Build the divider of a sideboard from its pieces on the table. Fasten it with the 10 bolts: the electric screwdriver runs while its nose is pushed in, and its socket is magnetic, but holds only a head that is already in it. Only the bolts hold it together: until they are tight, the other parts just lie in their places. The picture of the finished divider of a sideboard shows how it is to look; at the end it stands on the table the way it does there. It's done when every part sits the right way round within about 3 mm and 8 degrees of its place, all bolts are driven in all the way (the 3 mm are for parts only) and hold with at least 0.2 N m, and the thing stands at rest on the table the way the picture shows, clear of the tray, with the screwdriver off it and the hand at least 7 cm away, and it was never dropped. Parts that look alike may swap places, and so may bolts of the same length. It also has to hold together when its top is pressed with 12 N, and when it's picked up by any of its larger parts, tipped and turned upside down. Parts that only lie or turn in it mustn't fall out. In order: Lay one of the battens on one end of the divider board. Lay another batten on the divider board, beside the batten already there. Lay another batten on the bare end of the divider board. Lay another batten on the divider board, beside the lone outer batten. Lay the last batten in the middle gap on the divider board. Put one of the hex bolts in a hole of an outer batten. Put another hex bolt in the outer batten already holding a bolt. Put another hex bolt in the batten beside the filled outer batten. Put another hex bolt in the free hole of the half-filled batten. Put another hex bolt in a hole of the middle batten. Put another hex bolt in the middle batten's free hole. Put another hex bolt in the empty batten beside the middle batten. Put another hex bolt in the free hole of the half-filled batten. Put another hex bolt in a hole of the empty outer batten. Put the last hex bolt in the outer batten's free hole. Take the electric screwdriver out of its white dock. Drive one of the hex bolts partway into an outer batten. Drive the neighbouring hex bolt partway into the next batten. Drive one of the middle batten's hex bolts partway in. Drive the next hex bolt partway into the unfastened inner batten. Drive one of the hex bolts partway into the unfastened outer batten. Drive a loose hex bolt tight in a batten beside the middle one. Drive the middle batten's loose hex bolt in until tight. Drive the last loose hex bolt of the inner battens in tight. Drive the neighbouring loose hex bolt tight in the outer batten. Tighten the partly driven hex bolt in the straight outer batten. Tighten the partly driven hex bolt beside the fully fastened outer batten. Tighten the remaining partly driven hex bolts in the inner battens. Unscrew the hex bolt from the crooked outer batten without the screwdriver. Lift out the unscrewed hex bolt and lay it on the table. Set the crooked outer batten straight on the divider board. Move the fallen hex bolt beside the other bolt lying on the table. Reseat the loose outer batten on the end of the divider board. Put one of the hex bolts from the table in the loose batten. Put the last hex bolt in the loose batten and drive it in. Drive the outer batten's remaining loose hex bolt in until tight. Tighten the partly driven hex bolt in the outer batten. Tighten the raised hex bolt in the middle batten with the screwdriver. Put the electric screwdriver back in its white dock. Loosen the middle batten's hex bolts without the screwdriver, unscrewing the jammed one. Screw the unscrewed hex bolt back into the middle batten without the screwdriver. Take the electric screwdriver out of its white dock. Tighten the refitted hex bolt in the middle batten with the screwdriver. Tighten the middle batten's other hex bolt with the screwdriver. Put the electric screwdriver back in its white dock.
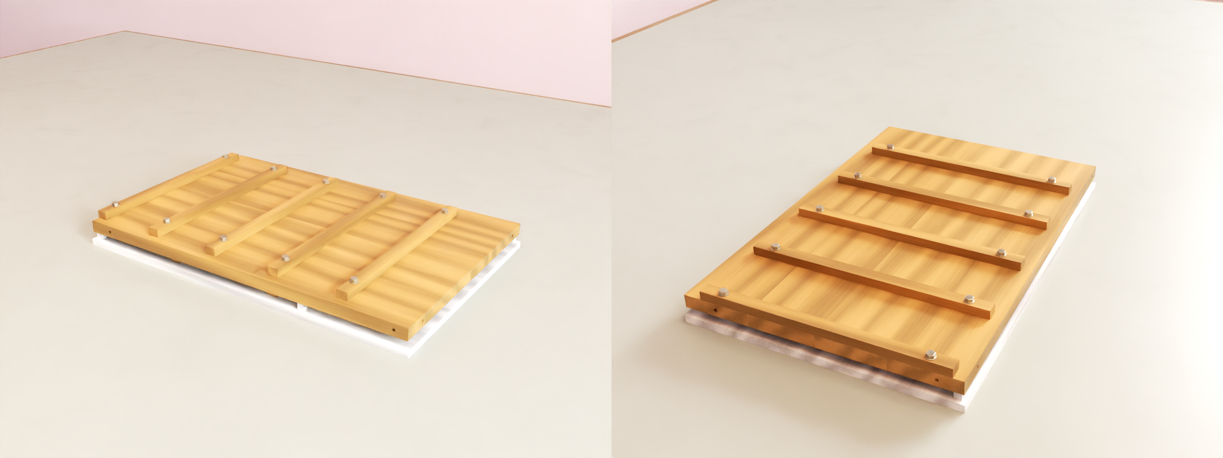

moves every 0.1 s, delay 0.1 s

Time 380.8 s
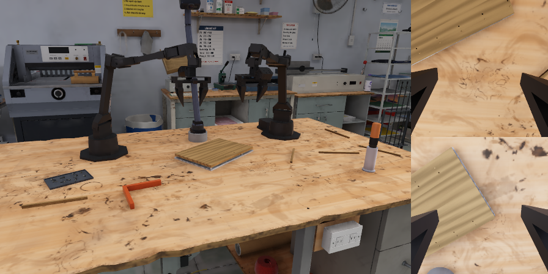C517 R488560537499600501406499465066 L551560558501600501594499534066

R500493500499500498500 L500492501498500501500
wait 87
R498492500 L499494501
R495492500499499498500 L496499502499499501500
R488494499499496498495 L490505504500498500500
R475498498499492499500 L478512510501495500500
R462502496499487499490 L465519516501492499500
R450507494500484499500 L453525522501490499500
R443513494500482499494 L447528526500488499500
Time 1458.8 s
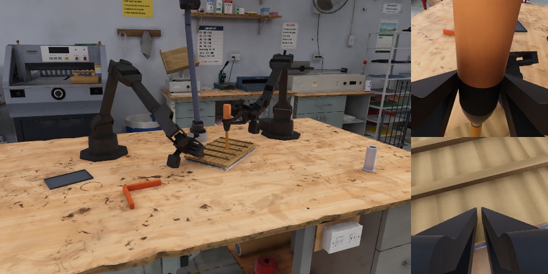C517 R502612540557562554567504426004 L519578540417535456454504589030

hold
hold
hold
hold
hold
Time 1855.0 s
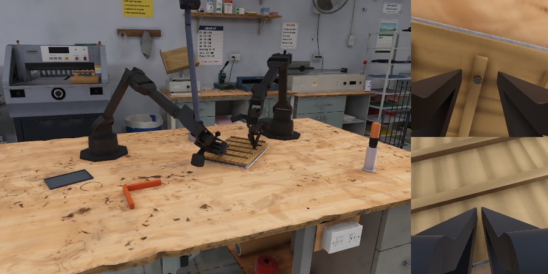C517 R523612546552562559573504432004 L560614570505600498454500411028

L498493497501567500500
L498493496501567500500
L498493496501566500500
L498493496501563499500
L498493497500544500500
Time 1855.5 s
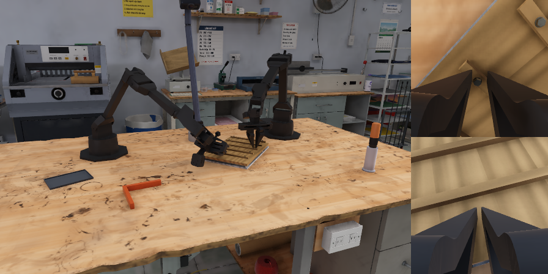C517 R523612546552562559573504432004 L560614570505600498400505492012

L498493497499523501500
hold
hold
hold
hold
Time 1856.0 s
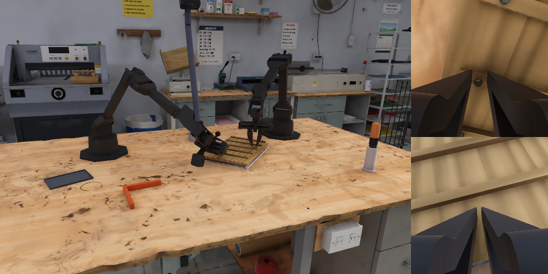C517 R523612546552562559573504432004 L560614570505600498405506530012

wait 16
L498493497498500501495
L498493497498498501500
L498493497498494501500
L497493497498483502497
L497493497497470502500
L497493497496455503500
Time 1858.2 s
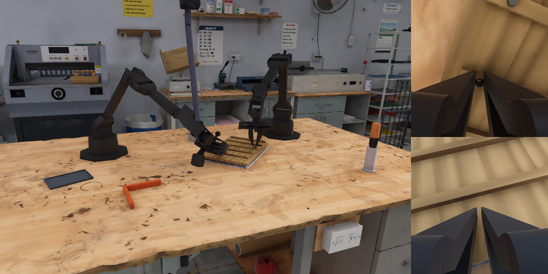C517 R523612546552562559573504432004 L560614570505600498401506514006

L497493497496443503500
L497493497495436503500
L496493497495432503500
L496493497495431504500
L496493497495432504500
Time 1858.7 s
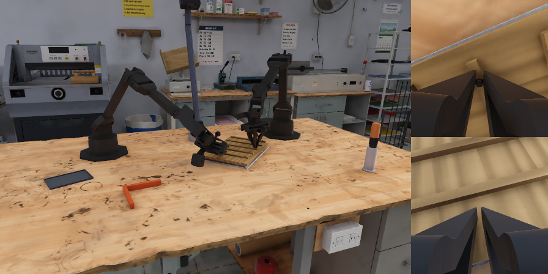C517 R523612546552562559573504432004 L560614570506600498423503437006

L496493497495432504500
L495493497494432504500
L495493497494431504500
L495493496494432504500
L495493496494432504500
